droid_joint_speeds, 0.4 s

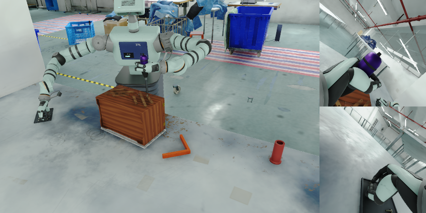R joints 27 74 -30 88 71 -35 38, 565 -452 1, 15 13 -98, 99 -8 14, 0, tips 16 31 89, 16 48 90, 5 36 59. L joints 86 69 -71 83 0 47 161, 601 120 363, -33 -94 4, -94 33 0, 0, tips 13 -26 104, 16 -32 99, 5 -37 70. Torso joints 181. Base. Camera 1683 390 750, -86 -13 -49, -13 99 -4

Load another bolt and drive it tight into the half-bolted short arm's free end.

[0.00, 0.00, 0.00, 0.00, 0.00, 0.00, 0.00, 1.00, 0.002, 0.013, -0.005, 0.004, -0.012, -0.005, 0.000, 0.001, -0.007, 0.00, 0.00, 0.00, 0.00, 0.00, 0.00, 0.00, 1.00, 0.000, 0.000, 0.000, 0.000, 0.000, 0.000, 0.000, 0.000, 0.000, 0.000, 0.000, 0.000, 0.000]
